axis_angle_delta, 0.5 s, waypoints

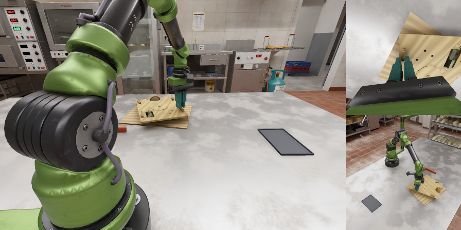R 473 -174 58, 0 0 -100, -46 89 0, 11. Camera -174 -122 314, 90 -2 -43, -3 -100 -1

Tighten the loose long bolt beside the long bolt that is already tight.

position: -0.4 0.2 0.0; rotation: 0.00 0.00 1.00 43.8
